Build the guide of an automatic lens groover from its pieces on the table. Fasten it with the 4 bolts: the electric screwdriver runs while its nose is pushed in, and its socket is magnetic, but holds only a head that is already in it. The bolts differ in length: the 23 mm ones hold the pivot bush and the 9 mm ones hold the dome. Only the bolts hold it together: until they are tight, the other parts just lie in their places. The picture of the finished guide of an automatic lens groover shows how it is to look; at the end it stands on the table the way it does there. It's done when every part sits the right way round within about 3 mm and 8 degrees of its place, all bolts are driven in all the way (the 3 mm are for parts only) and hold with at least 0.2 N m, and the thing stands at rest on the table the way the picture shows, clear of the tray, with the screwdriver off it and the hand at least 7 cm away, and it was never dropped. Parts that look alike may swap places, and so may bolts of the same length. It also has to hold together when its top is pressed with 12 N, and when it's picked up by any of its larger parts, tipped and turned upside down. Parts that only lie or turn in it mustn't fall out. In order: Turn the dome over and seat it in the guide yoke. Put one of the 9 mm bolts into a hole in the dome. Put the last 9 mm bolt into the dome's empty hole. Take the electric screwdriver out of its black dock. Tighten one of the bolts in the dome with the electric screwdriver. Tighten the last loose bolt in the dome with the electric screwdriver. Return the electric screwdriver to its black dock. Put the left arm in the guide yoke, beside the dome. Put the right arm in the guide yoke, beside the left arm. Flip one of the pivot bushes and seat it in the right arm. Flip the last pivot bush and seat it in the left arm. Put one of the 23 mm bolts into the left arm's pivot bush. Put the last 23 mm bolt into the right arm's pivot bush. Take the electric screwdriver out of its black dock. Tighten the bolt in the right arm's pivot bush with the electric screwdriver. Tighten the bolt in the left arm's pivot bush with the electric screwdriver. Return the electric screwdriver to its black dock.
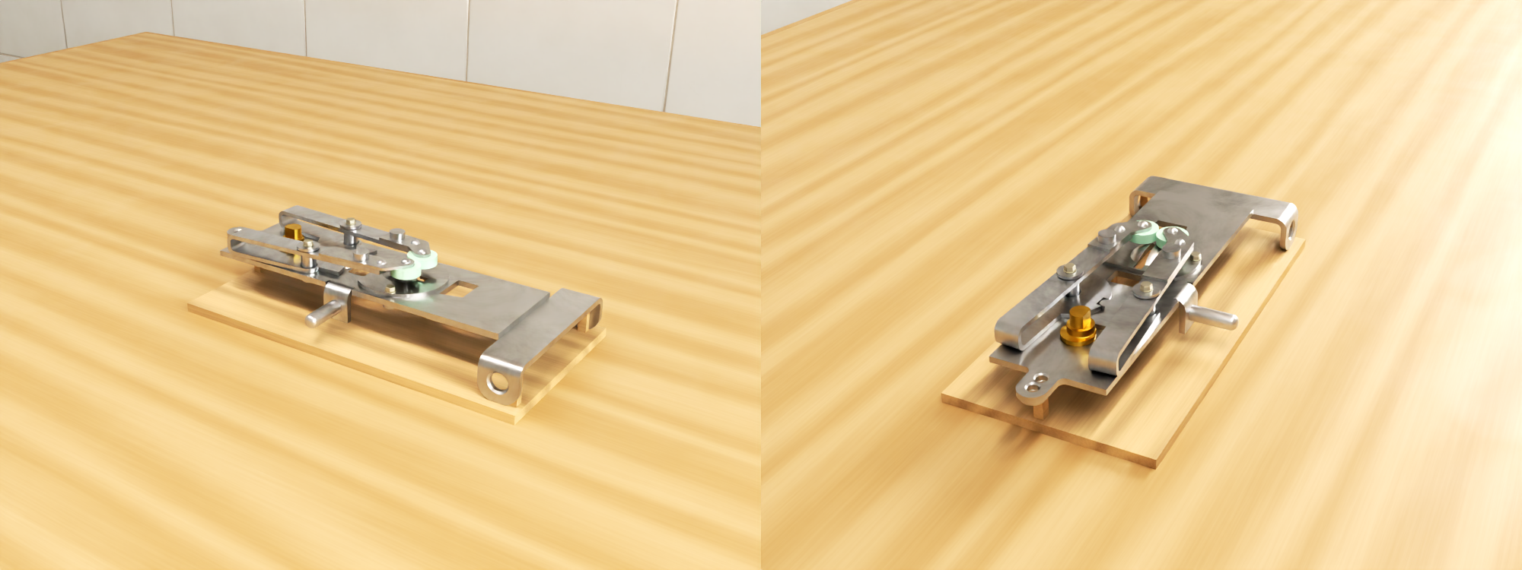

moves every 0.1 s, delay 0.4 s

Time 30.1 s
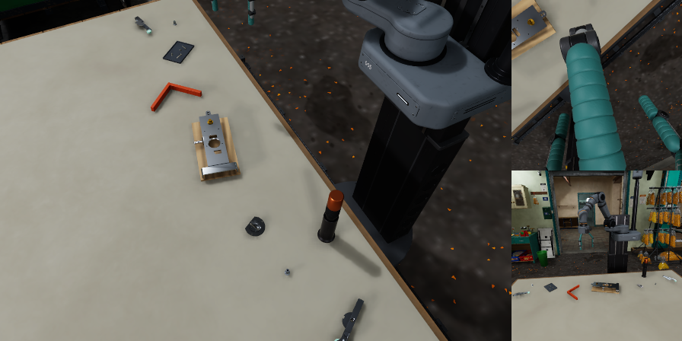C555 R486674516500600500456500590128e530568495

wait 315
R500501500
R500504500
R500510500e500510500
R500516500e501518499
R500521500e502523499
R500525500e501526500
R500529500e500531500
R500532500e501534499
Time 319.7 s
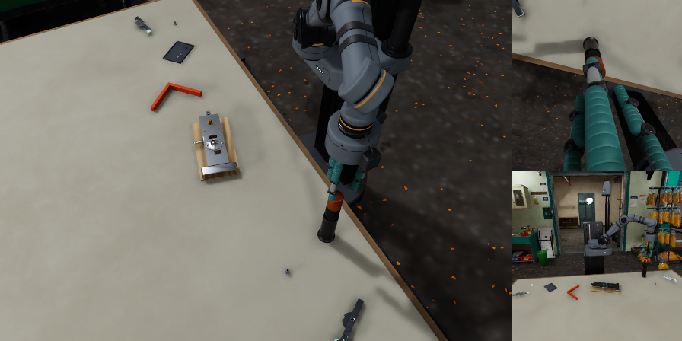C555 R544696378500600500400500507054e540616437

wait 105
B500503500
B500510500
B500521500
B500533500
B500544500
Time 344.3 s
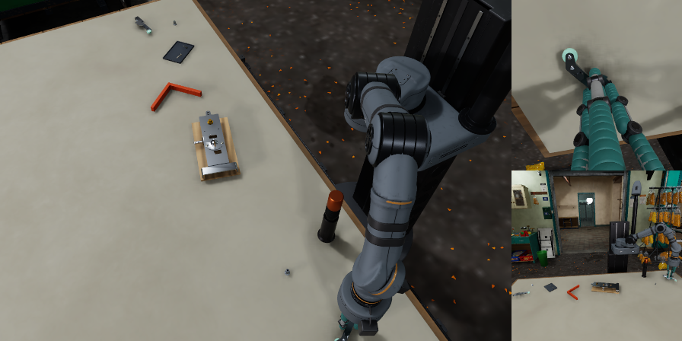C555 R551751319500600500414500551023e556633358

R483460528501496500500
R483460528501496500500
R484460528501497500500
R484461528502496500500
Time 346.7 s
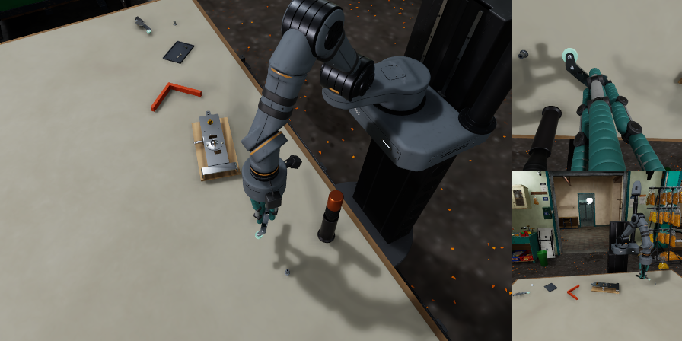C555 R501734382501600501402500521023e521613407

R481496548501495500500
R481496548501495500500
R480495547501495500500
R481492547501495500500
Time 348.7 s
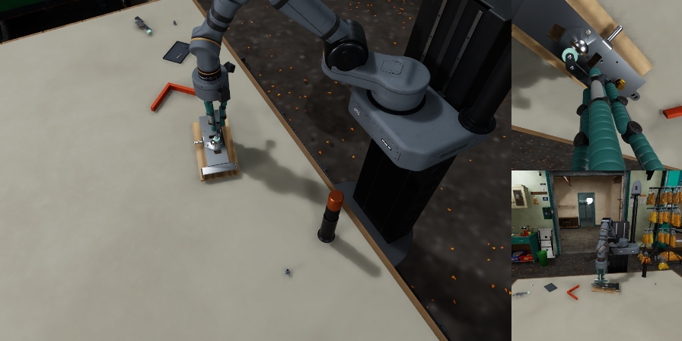C555 R465741468500600499401500486023e500620467

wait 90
R500500500
R500503500
R499505500500499500500
R499505500
R500504500501500499500
hold
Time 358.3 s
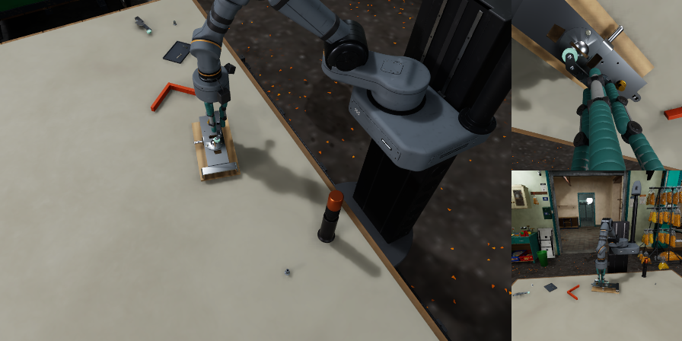C555 R465742468499600500401499486023e500620467

hold
R500500500
hold
hold
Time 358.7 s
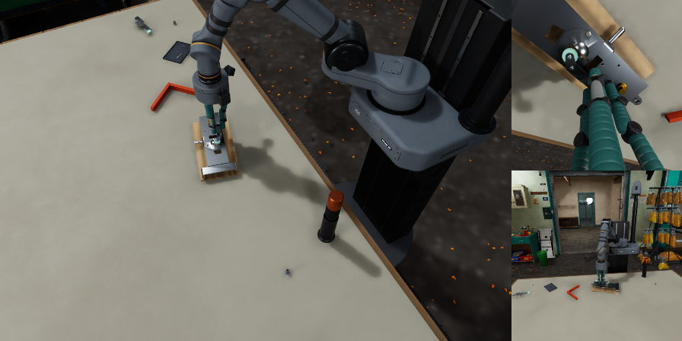C555 R465744468500600500401500485023e499622467

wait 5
R500501500
R500503500
R500504500e502505502
R500500500e500500500
hold
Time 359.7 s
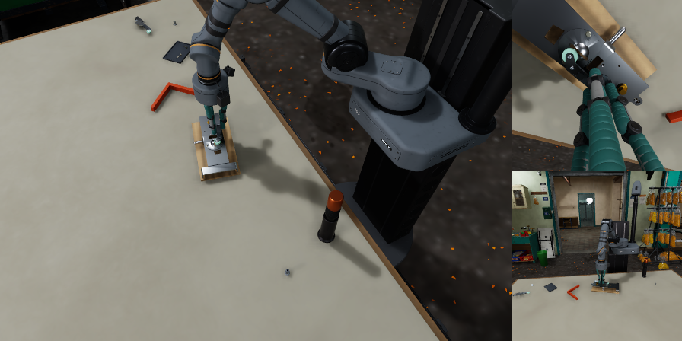C555 R465744468500600500401500486023e499622467

hold
hold
hold
hold
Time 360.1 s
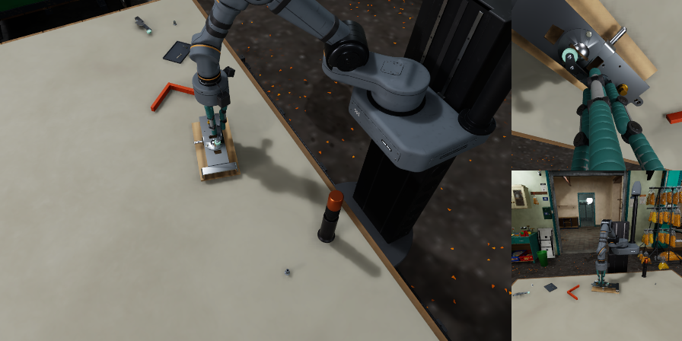C555 R465745468500600500401500486023e499623467

R500500500500500500515
R500500500500500500508
hold
hold
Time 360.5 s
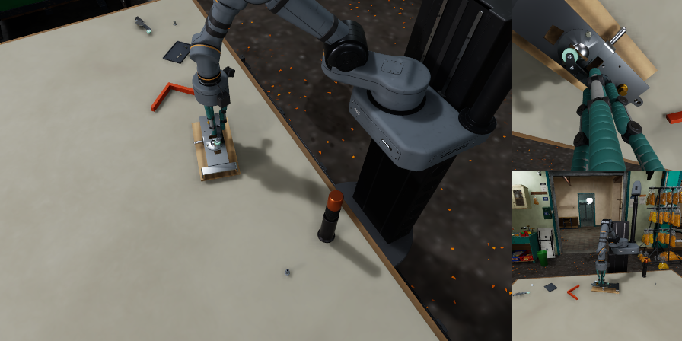C555 R465745468500600500401500486023e498622467

hold
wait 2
R500497500
R500492500500500500503
R500485500
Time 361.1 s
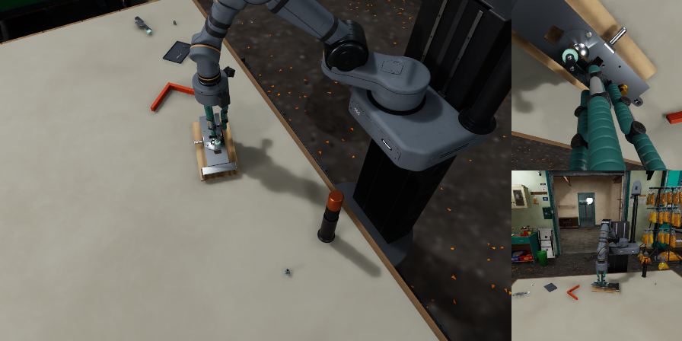C555 R465745468500600500401500486031e498622467

R500480500500500500505
R500480500
R500484500
R500491500
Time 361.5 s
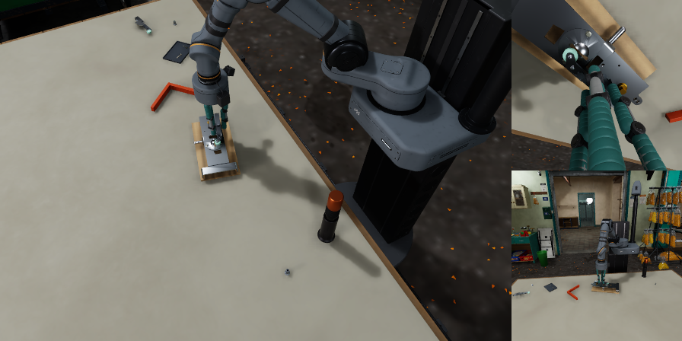C555 R465744468500600500401500486031e499621467

hold
hold
hold
hold
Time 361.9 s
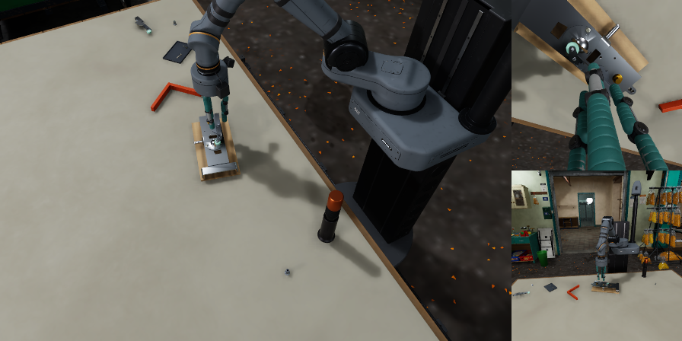C555 R465735468500600500401500486037e504617466

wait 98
B500498500
B500493500
B500486500
R499500501 B500478500
B500471500
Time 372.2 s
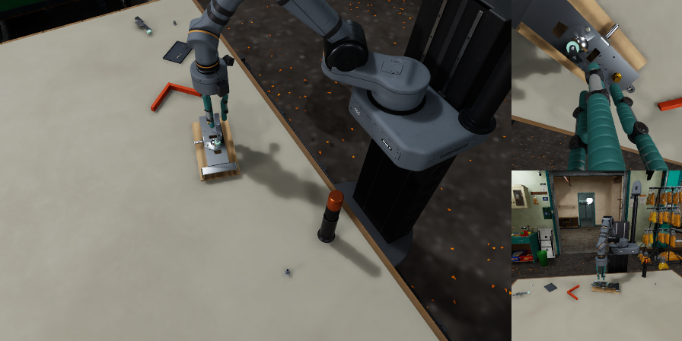C555 R465734468500600500401500486038e504616466

B500465500
B500459500
B500454501
B500448501
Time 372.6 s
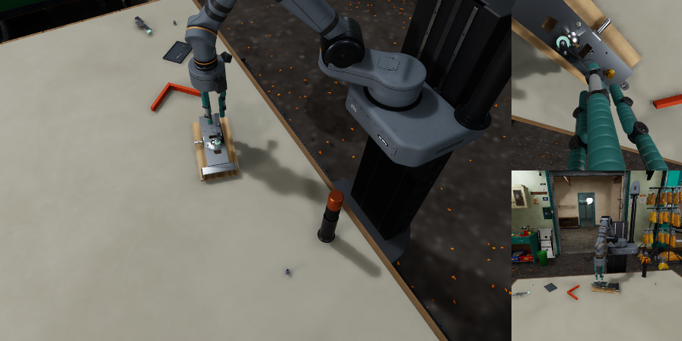C555 R463734471500600501401500486037e501616471

B500444500
B500439500
B500436501
B500433501
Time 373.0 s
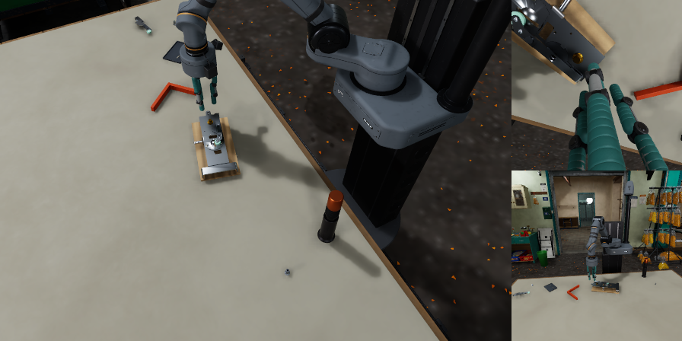C555 R454734488500600501401500486037e494616487

B500431500
B500429500
B500428500
B500428501
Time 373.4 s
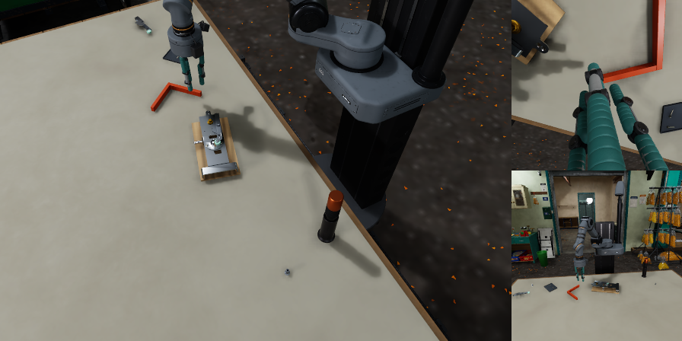C555 R443734511500600500401500485037e482616510

B500429501
B500431501
B500433500
B500435500
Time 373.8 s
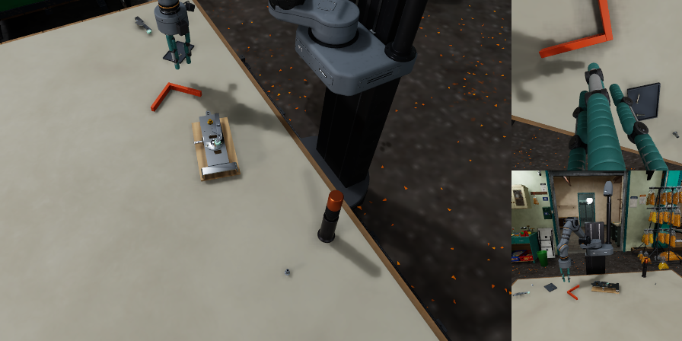C555 R431734536500600500401500485037e468616538

B500438500
B500442501
B499447501
B499452500
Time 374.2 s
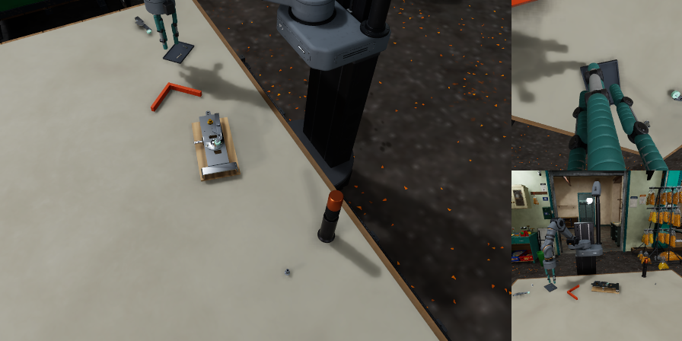C555 R415734566500600500401500485038e455616565

B500458500
B500464500
B500470500
B500477500
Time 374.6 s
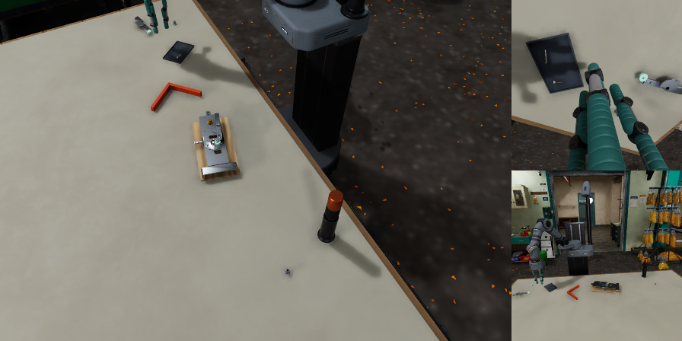C555 R404734589500600500401500485038e443616588

B500484500
B500491500
hold
hold
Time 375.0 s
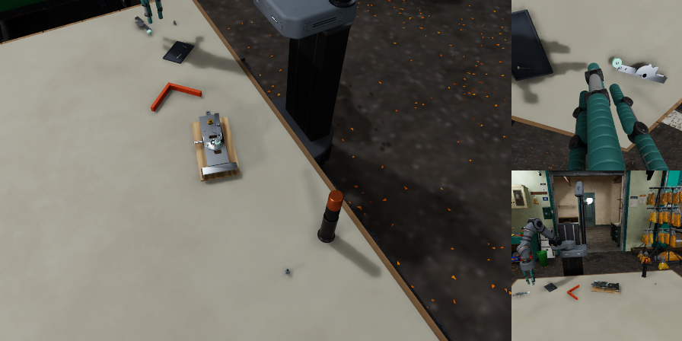C555 R397734604500600500401500485038e436616603

hold
hold
hold
hold
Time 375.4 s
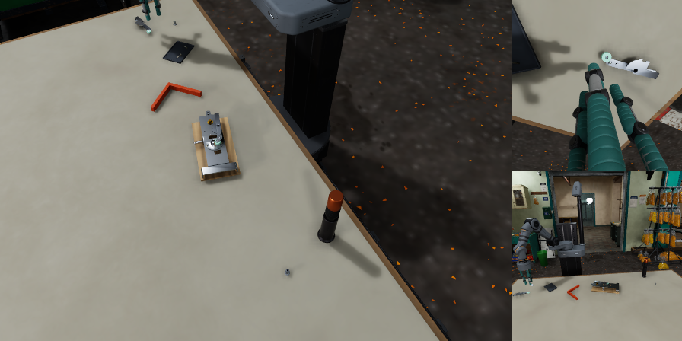C555 R394734608500600500401500485038e434616607

hold
hold
hold
hold
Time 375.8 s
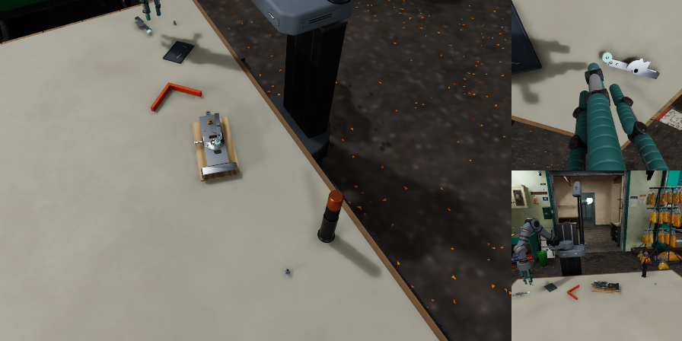C555 R395734608500600500401500485038e434616607

R500500500500500500503
R496501501500497500503
R489503502500493500493
R479507505500487500500
R469511507500480500485
R464512508500477500500
R463512508500476501500
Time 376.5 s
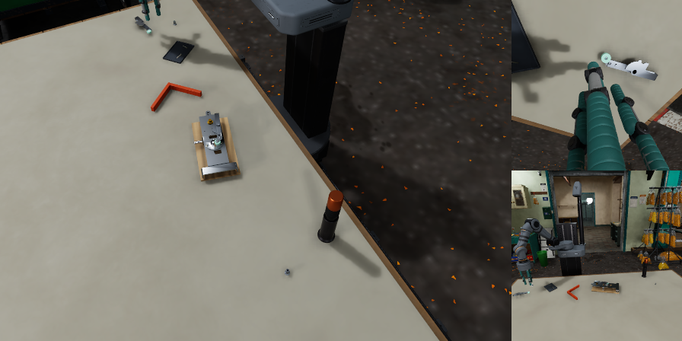C555 R393734608500600500402500482040e433617607

R470510506500480501500
R479507504500486501500
R488503502500493501500
R496501501500497501503
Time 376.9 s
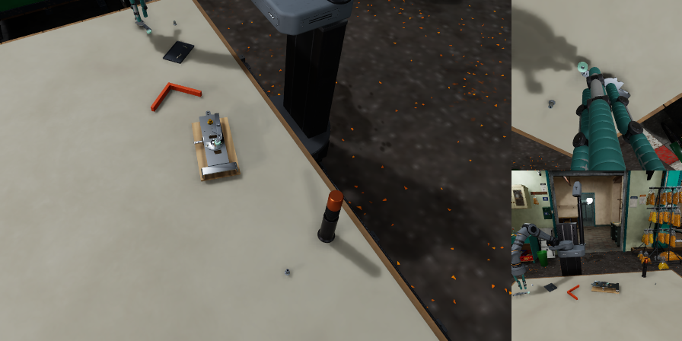C555 R380739611501600500411501454026e426626609

R499500500500500501503
R500499500500500501503
R500500500500500501495
R500500500
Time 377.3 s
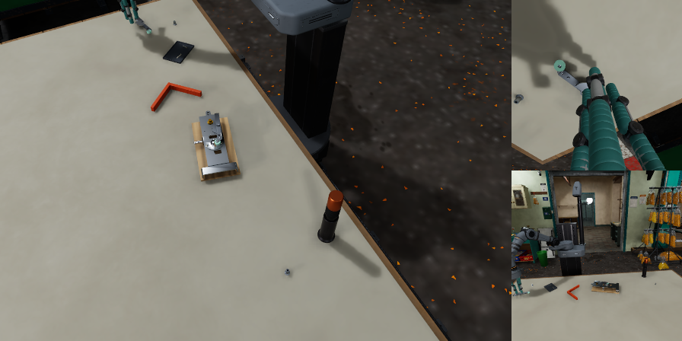C555 R372742613501600500421501439025e420634609

hold
hold
hold
hold
